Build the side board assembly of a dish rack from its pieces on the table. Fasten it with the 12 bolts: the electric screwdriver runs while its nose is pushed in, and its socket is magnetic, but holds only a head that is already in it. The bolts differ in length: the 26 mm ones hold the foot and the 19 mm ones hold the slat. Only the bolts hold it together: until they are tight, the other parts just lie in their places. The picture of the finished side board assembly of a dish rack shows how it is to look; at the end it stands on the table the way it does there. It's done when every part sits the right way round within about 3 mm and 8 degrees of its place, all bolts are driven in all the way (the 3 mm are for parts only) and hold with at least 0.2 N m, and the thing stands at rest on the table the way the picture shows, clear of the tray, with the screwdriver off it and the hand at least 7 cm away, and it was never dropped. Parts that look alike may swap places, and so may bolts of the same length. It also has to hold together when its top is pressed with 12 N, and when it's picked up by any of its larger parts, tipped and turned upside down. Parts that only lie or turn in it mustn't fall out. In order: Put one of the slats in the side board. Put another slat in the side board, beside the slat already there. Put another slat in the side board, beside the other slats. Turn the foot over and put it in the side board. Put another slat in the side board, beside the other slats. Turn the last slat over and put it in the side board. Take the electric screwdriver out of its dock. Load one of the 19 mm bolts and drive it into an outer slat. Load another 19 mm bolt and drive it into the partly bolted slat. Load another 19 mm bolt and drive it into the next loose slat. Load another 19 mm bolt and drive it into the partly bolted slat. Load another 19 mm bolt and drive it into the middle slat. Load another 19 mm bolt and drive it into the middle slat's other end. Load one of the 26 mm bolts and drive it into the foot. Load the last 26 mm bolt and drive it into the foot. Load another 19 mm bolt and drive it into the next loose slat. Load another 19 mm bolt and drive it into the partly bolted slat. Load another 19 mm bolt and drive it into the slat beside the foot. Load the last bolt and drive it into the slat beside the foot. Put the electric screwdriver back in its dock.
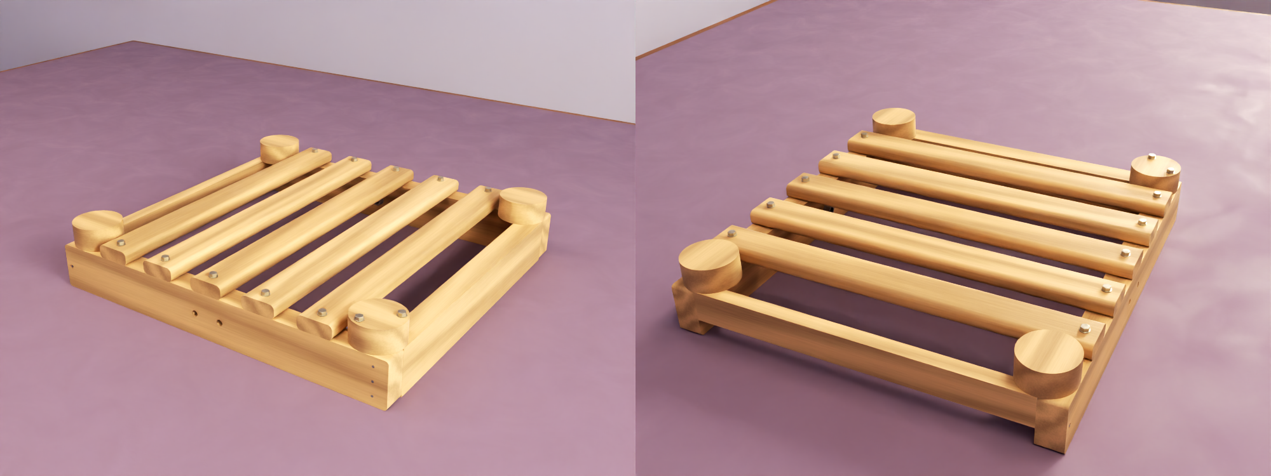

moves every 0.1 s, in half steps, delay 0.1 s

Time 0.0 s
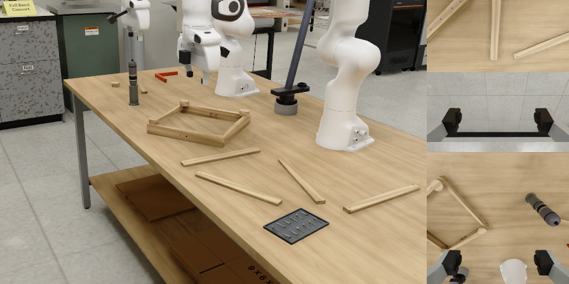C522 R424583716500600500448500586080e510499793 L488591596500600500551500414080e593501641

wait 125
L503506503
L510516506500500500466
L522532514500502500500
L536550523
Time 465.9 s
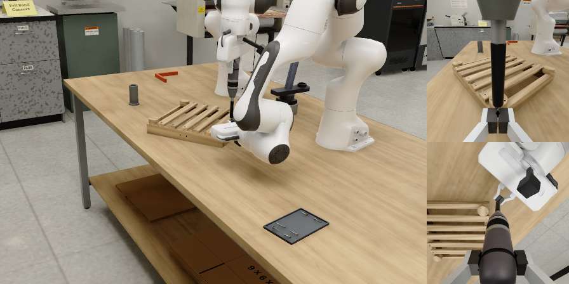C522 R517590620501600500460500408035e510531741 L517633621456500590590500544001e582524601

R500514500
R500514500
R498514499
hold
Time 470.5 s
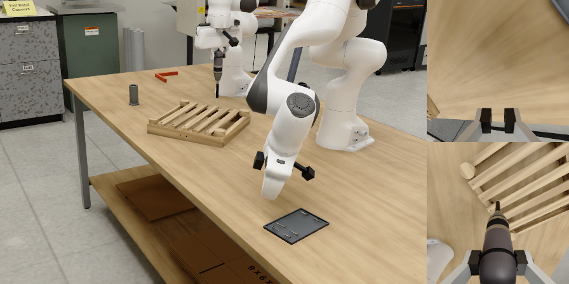C522 R505598704500600498417499444035e535498810 L540647532486594533469527409013e590523597

R492514552503510500500 L522518398452576501500
R497512531503506500500 L523518403457572497500
R499508513 L517520422466562494500
R500504503 L514520444474544493500
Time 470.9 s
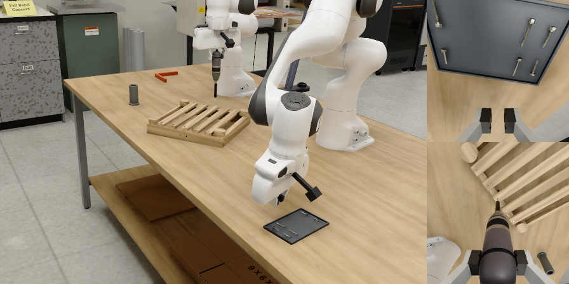C522 R504601712500600499414500449035e538499816 L544650514496599510429505430013e589527593

L508516467483526496500
L503510484491512498500
hold
hold
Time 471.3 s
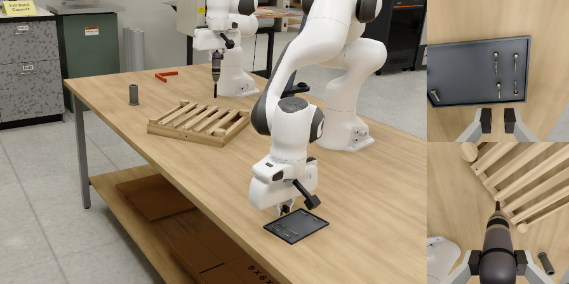C522 R504601712500600500414500449035e538499815 L546653508500600501418500443013e588531591

hold
hold
hold
hold
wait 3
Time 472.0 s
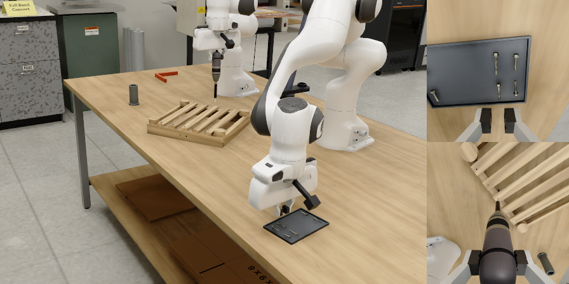C522 R504601712500600500414500449035e538499815 L546653508500600500418500443013e588531591

hold
hold
hold
hold
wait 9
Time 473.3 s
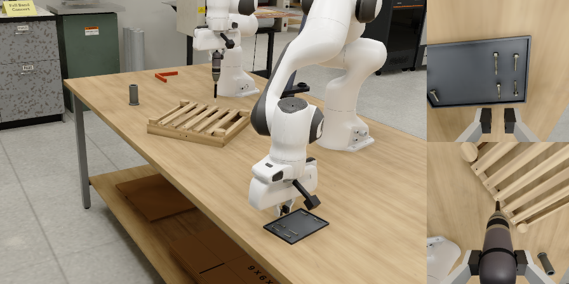C522 R504601712500600500414500449035e538499815 L546653508500600500418500443013e588531591

hold
hold
hold
hold
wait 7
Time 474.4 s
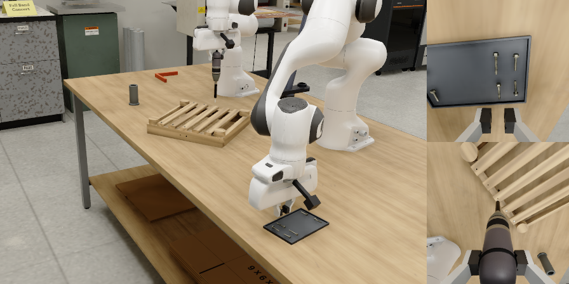C522 R504601712500600500414500449035e538499815 L546653508500600500418500443013e588531591

hold
hold
hold
hold
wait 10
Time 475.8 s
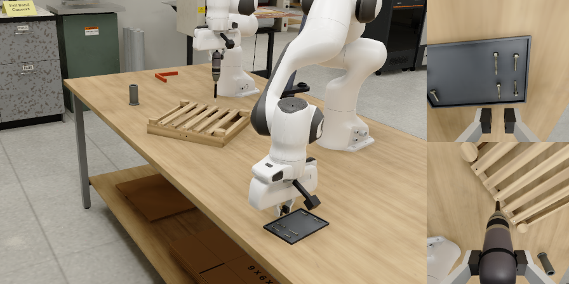C522 R504601712500600500414500449035e538499815 L546653508500600500418500443013e588531591

hold
hold
hold
hold
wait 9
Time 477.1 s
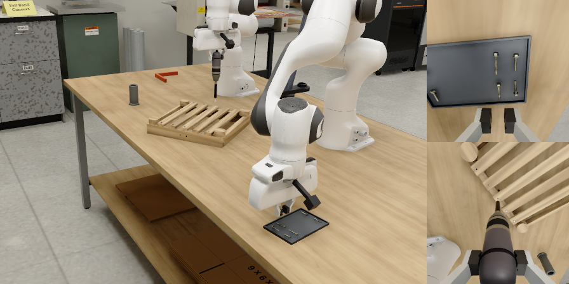C522 R504601712500600500414500449035e538499815 L546653508500600500418500443013e588531591

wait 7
L498502499500500500496
R500504500 L498510499500496500500
R500510500 L499520502500494500500
R499514502 L499528502500492500500
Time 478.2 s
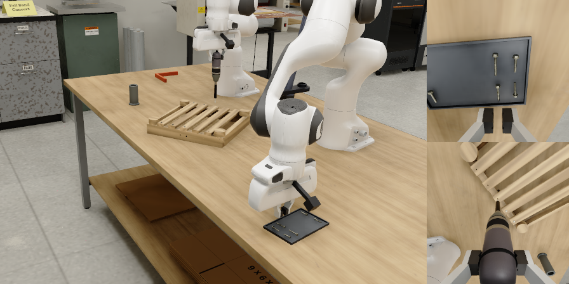C522 R504602712500600500414500449035e537499815 L546655508500600500420500441009e587532590

R499514502 L498530499500492500500
R500510500 L500526500
R502504501 L500516500
R500502500 L499508502
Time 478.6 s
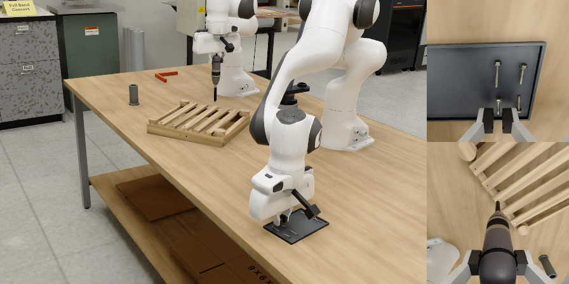C522 R504605712500600500414500449035e537499813 L545660507500600501422500438009e586535589

R500502500 L499506502
L500504500
R500500500500498500500 L500504500
R500500500500484500500
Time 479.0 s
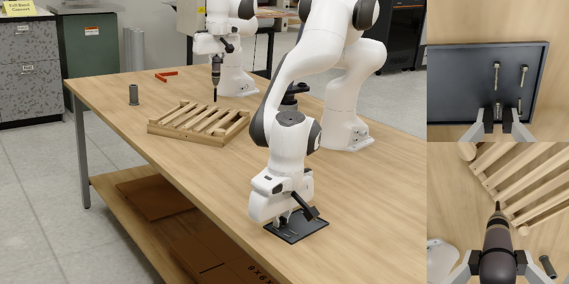C522 R504605712500600500414500448035e536499813 L545661508500600500422500438009e586536588

R500502500500470500500
R500502500500464500500 L500500500
R500502500500464500500
R500500500500464500500
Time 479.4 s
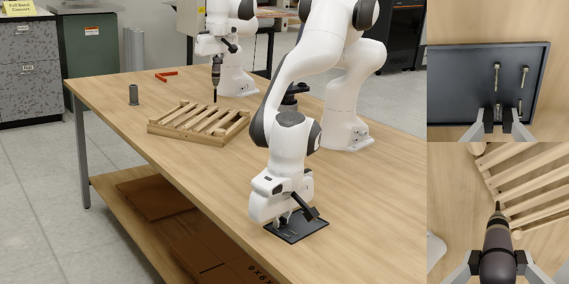C522 R504606712500600500430500429035e535499813 L545661508500600500422500438009e586536588

R500500500500466500500
R500500500500478500500
hold
hold
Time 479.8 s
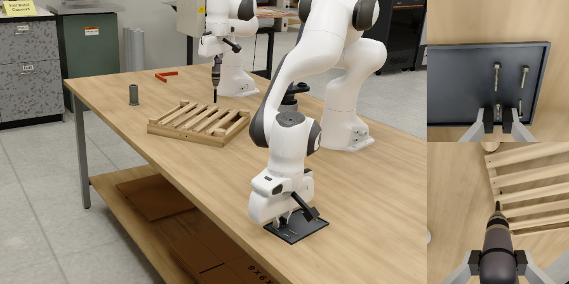C522 R504606712500600500442500418035e533498813 L545661508500600500422500438009e586536588

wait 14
L500502500
hold
hold
hold
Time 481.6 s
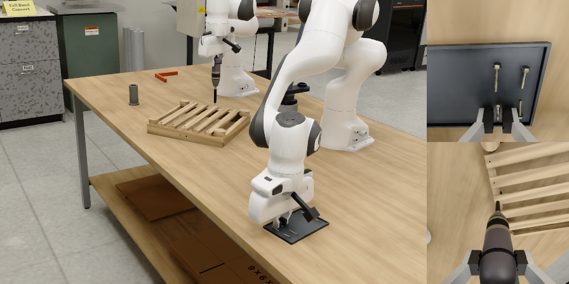C522 R504606712500600500442500418035e533498813 L545662508500600501422500438009e586536588

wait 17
R500500500
R500504500
R500508500
R500508500
R500508500
